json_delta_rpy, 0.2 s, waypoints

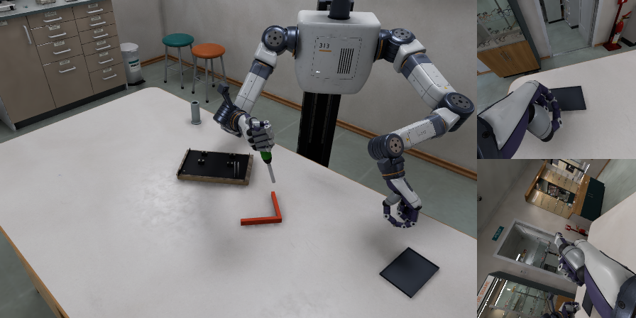R 646 -185 371, 20 94 27, 98 -18 -12, 0, tips 54 100 78, 22 35 61, 6 28 62, -11 29 67, -28 40 74. L 704 147 110, 33 -24 -91, -44 -90 8, 0, tips 18 -39 106, 20 -52 108, 6 -45 62, -10 -43 56, -22 -42 51. Base. Camera 1458 -200 856, -80 -10 -59, -12 99 0

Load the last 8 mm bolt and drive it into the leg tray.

{"right": {"position": {"x": 32.4, "y": 6.1, "z": -6.8}, "rotation": {"roll": 5.5, "pitch": 3.8, "yaw": -2.3}, "thumb": {"thumb_x": 0.0, "thumb_y": 0.0, "thumb_z": 0.1}, "index": {"index_x": -0.7, "index_y": 1.2, "index_z": -0.6}, "middle": {"middle_x": 0.0, "middle_y": 3.3, "middle_z": -3.6}, "ring": {"ring_x": -0.1, "ring_y": 1.3, "ring_z": -4.2}, "little": {"little_x": -0.1, "little_y": 0.5, "little_z": -1.5}}, "left": {"position": {"x": -14.8, "y": -27.1, "z": 20.4}, "rotation": {"roll": -2.0, "pitch": -2.9, "yaw": -6.5}, "thumb": {"thumb_x": 1.0, "thumb_y": -3.8, "thumb_z": -2.0}, "index": {"index_x": 0.6, "index_y": 3.8, "index_z": -2.3}, "middle": {"middle_x": 0.0, "middle_y": 0.0, "middle_z": -0.1}, "ring": {"ring_x": -0.2, "ring_y": -0.3, "ring_z": -0.3}, "little": {"little_x": 0.5, "little_y": 0.5, "little_z": 0.5}}, "base": {"forward": 0.1, "left": 0.1, "turn_left": 0.0}}
